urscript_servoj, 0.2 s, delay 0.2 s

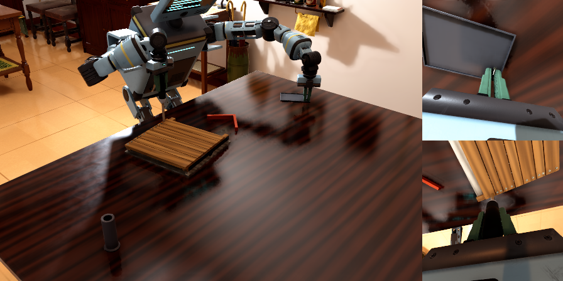R joints 126 55 -63 113 -78 115 50, 457 -285 208, 1 0 -100, 17 -99 0, 29. L joints 138 42 -126 57 -66 73 144, 642 446 15, 0 0 -100, 69 72 0, 8. Torso joints 283. Base. Camera 1921 -1149 920, -69 53 -50, 61 79 0
servoj([2.2066, 0.9633, -1.1048, 1.9658, -1.3567, 2.0094, 0.8801]) # right
rq_move(187) # right
servoj([2.4049, 0.7382, -2.2067, 0.9892, -1.1481, 1.2750, 2.5143]) # left
rq_move(237) # left
set_torso([0.283])
set_base([0.000, 0.000, 0.0000])

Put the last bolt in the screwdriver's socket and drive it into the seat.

servoj([2.2004, 0.9637, -1.1085, 1.9671, -1.3620, 2.0034, 0.8775]) # right
rq_move(255) # right
servoj([2.4002, 0.7360, -2.2065, 0.9848, -1.1472, 1.2736, 2.5125]) # left
rq_move(235) # left
set_base([0.000, 0.000, 0.0001])
